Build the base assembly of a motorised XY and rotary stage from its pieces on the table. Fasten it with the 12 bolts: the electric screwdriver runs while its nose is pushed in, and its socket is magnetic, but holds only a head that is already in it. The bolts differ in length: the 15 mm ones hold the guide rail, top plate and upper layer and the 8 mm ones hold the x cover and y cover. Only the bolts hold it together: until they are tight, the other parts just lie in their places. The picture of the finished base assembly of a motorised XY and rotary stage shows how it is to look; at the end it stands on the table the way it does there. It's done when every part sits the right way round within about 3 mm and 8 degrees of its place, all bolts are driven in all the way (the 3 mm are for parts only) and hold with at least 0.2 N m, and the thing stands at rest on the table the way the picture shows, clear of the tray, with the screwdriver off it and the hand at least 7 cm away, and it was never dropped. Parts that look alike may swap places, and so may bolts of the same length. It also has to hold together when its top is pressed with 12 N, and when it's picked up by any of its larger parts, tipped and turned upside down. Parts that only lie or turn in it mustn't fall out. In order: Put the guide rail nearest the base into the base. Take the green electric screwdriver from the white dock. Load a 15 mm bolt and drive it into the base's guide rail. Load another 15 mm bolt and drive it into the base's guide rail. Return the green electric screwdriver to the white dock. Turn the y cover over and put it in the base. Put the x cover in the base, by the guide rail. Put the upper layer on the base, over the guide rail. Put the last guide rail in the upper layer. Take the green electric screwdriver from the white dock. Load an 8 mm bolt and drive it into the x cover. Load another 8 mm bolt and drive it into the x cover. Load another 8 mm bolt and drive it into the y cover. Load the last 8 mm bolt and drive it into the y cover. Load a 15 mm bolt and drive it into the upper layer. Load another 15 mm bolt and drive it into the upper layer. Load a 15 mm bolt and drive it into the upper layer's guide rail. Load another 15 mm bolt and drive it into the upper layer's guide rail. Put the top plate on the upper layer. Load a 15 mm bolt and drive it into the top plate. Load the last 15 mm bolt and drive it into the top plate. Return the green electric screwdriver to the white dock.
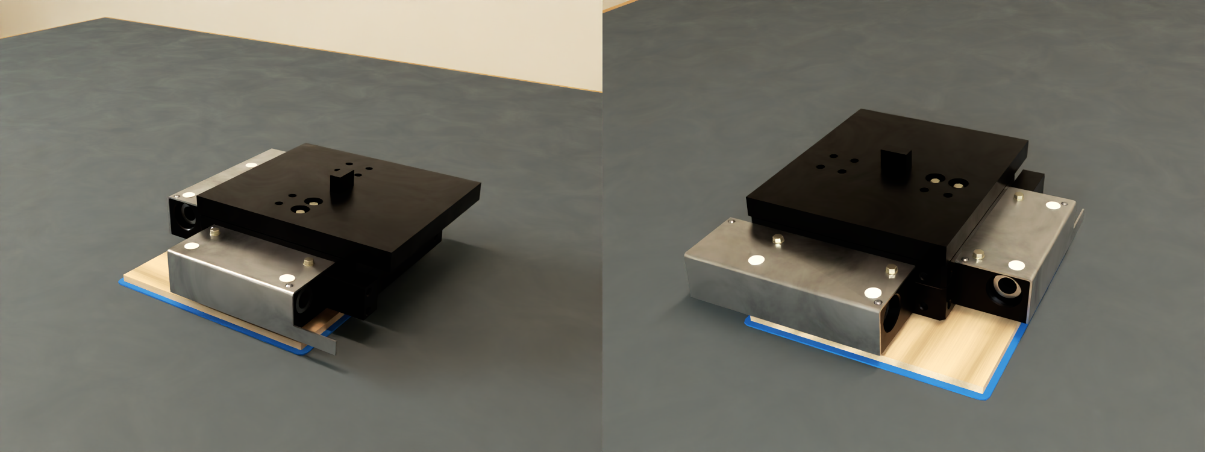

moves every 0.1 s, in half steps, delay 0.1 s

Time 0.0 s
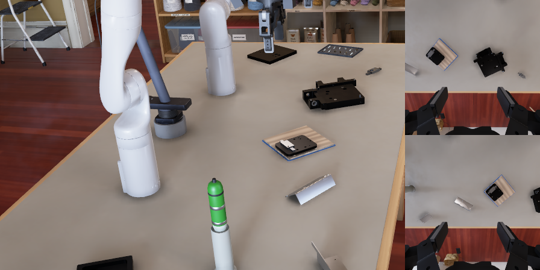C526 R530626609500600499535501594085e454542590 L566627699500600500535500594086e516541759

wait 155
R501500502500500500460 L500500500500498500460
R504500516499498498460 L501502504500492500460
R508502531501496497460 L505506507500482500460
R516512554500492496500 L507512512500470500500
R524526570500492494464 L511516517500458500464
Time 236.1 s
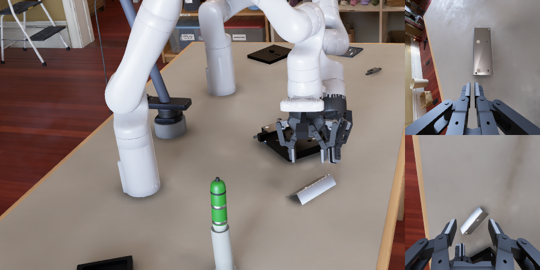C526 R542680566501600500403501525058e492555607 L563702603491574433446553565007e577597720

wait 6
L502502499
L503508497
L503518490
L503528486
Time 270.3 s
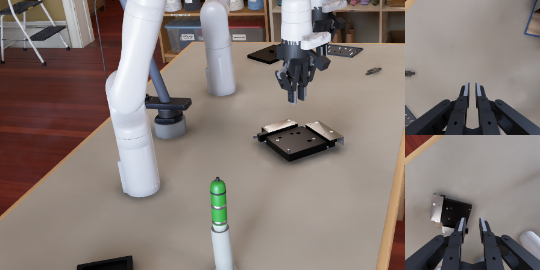C526 R541663612497600501425498434026e475546617 L576675726500600500417500444011e527544761

R437500408500484500500
R437500408500484500500
R437502406500484500500
R437502406502484499500
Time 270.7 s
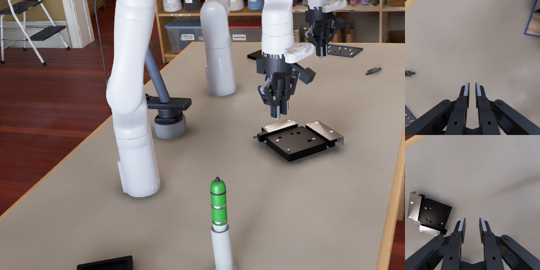C526 R527663591497600502434499424026e464542609 L576675726500600500417500444011e527544761

R436502405502484499500
R437500406500484500500
R437500408500484500500
R431500415500484500500
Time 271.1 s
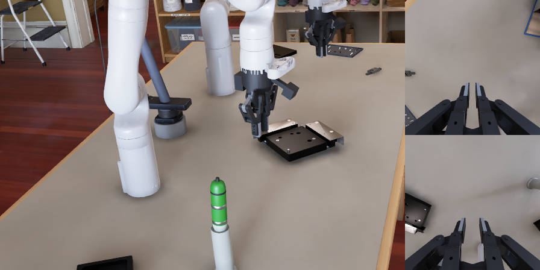C526 R515663574497600503443500418026e460541605 L576675726500600500417500444011e527544761

R425500421500484500500
R419500428500484500500
R415500434501484497500
R414498437501484497500
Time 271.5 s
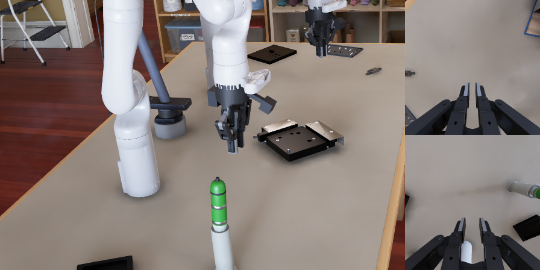C526 R500663557497600503453501412026e455541601 L576675726500600500417500444011e527544761

R415498440500486500500
R417498440500486500500
R418498437500484500500e486500475
R415500434500484500500e483502466
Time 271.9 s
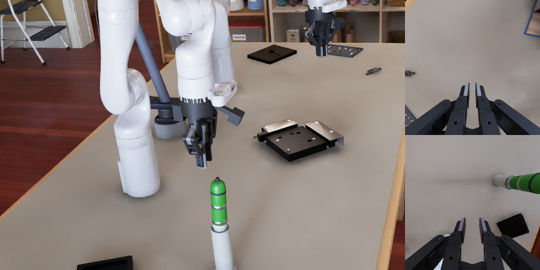C526 R482663544498600504463503407026e451540599 L576675726500600500417500444011e527544761

R416502436500484500500e481504462
R414504437502486499500
R416504436502486499500
R415504434500484500500
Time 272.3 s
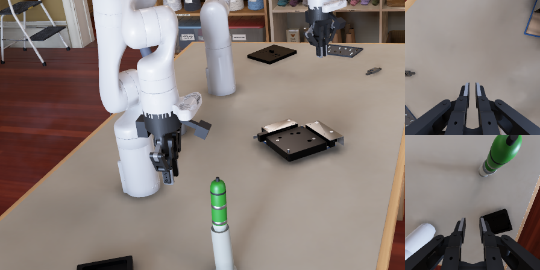C526 R462663529499600504475504403026e448541589 L576675726500600500417500444011e527544761

R417506433500484500500e492510450
R416510436500484500500
R426526440501484497500
R436548445499484498500
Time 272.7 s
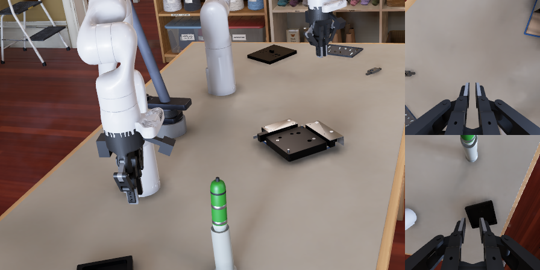C526 R445665516499600505487505401026e446544577 L576675726500600500417500444011e527544761

R448572449500484500500
R456584452500484500500
R461592459499484498500
R462592463499484498500
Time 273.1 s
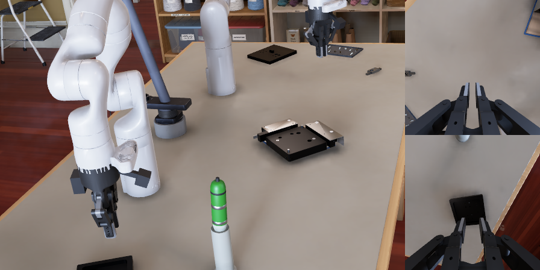C526 R436678506499600506497506400026e445550564 L576675726500600500417500444011e527544761

R467586470499486498500
R473576474497490499500
R483556483498494501500
R493538492
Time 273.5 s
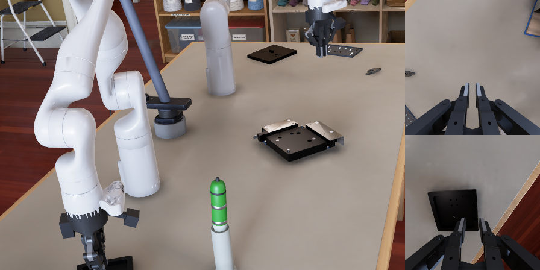C526 R428697499500600506508506400026e441560546 L576675726500600500417500444011e527544761

R499518496498498501500
hold
hold
hold
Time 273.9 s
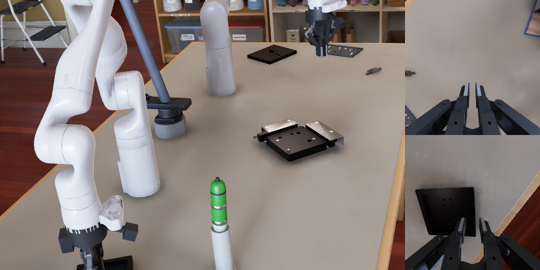C526 R427701499499600506509506401026e440561544 L576675726500600500417500444011e527544761

hold
hold
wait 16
R501496504
R499490513
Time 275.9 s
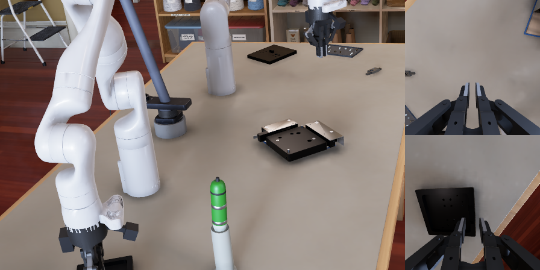C526 R427701499499600505509505401026e440561545 L576675726500600500417500444011e527544761

R496482529497498499500
R491478555495498498500
R488478580493496498500
R486486593491496499500
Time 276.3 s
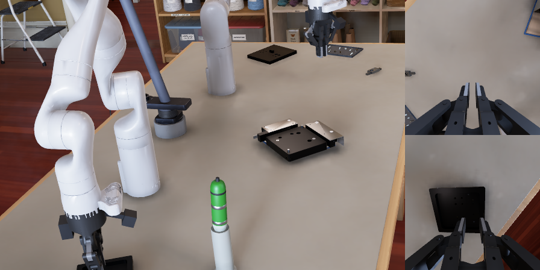C526 R426697509500600502511502401026e438554554 L576675726500600500417500444011e527544761

R487496595491496499500
R489506583493496498500
R491512566494496500500
R494518541
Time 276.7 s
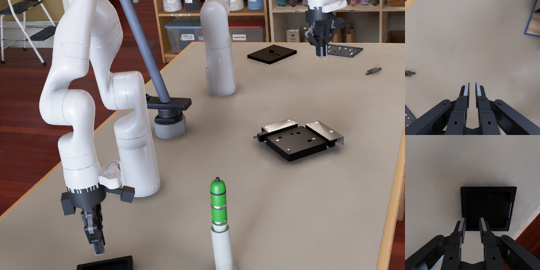C526 R423698526501600497514497401026e434548566 L576675726500600500417500444011e527544761

R499518520
R498514507
hold
hold
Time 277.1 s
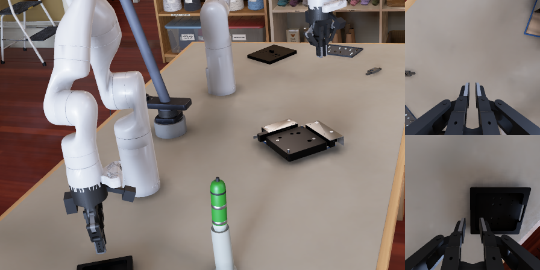C526 R423700529500600496514496401026e433549565 L576675726500600500417500444011e527544761

hold
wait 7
R502506499
R502514499
R502528499
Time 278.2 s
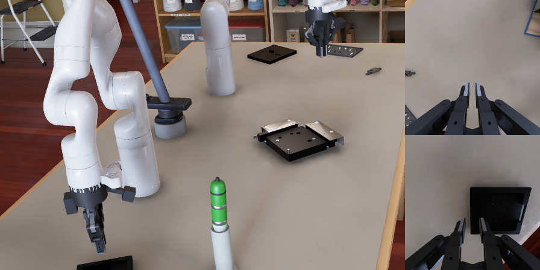C526 R423701529500600496514496401026e432550563 L576675726500600500417500444011e527544761

R499536496497500499500
R499538496
R499532498
R500522500
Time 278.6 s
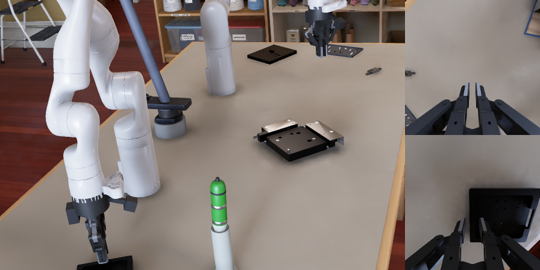C526 R423708528501600496514495401026e429554556 L576675726500600500417500444011e527544761

R498514501
hold
hold
hold
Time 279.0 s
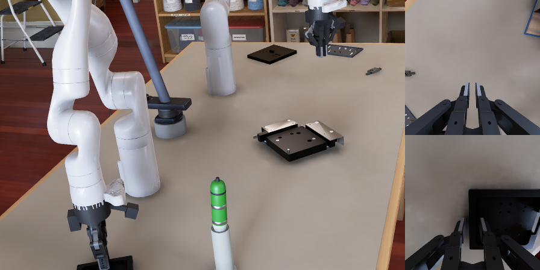C526 R423711528501600495514495401026e428555554 L576675726500600500417500444011e527544761

hold
hold
R500500500500500500474
hold
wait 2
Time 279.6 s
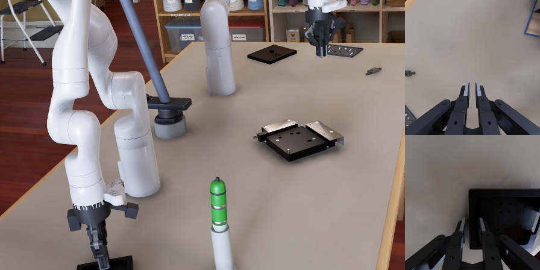C526 R423711528501600495514495401013e428555554 L576675726500600500417500444011e527544761

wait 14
R500498500
R502496499
R502486499
R502472499
